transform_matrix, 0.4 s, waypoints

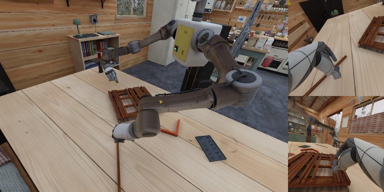R 591 30 115, -42 60 -68, 20 79 58, 0, tips 18 38 122, 19 63 124, 7 47 80, -11 44 71. L 594 501 77, -13 -22 -97, -91 41 3, 9, tips 17 -33 122, 18 -68 124, 7 -47 80, -11 -44 71. Base. Camera 647 894 605, -25 -78 -57, -97 24 9
right matrix: -0.885 0.200 -0.420 0.591 -0.106 0.793 0.600 0.030 0.453 0.576 -0.681 0.115; gripper: 0.000; thumb: 0.018 0.038 0.122; index: 0.019 0.063 0.124; middle: 0.007 0.047 0.080; ring: -0.011 0.044 0.071
left matrix: -0.390 -0.912 -0.129 0.594 -0.885 0.409 -0.222 0.501 0.256 0.028 -0.966 0.077; gripper: 0.009; thumb: 0.017 -0.033 0.122; index: 0.018 -0.068 0.124; middle: 0.007 -0.047 0.080; ring: -0.011 -0.044 0.071
base: 0.000 0.000 0.000

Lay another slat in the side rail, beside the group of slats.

right matrix: -0.885 0.200 -0.420 0.591 -0.107 0.792 0.601 0.030 0.453 0.577 -0.680 0.115; gripper: 0.001; thumb: 0.017 0.038 0.122; index: 0.019 0.064 0.124; ring: -0.011 0.044 0.072
left matrix: -0.110 -0.993 -0.040 0.624 -0.957 0.117 -0.265 0.547 0.268 0.009 -0.963 0.059; gripper: 0.008
